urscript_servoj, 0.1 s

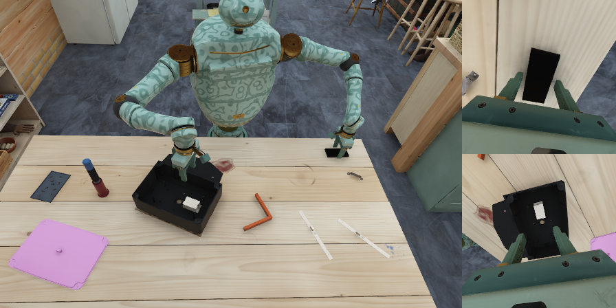R joints 84 54 -65 99 132 -131 39, 497 -309 260, 0 1 -100, 78 -63 0, 56. L joints 51 77 -74 98 96 -74 -60, 382 465 22, -1 -1 -100, -97 23 1, 64. Torso joints 320. Base. Camera 1124 -376 1083, -61 22 -76, 29 96 4
servoj([1.4593, 0.9377, -1.1391, 1.7243, 2.2957, -2.2823, 0.6795]) # right
rq_move(124) # right
servoj([0.8858, 1.3358, -1.2925, 1.7024, 1.6686, -1.2851, -1.0484]) # left
rq_move(106) # left
set_torso([0.320])
set_base([0.000, 0.000, 0.0000])

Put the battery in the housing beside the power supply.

servoj([1.4598, 0.9370, -1.1400, 1.7236, 2.2965, -2.2838, 0.6787]) # right
servoj([0.8793, 1.3316, -1.2945, 1.6971, 1.6604, -1.2739, -1.0511]) # left
set_base([0.000, 0.000, -0.0001])
